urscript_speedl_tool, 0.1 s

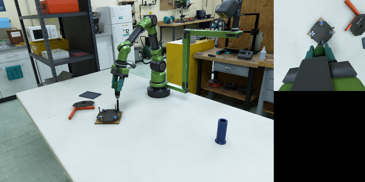R -140 400 1032, -27 96 -9, -72 -14 68, 36. Camera 590, -2 38 92, 100 6 0

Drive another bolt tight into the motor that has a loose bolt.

speedl(in_tool([0.000, 0.000, 0.000, 0.00, 0.00, 0.00]), a=5)
rq_move(255)
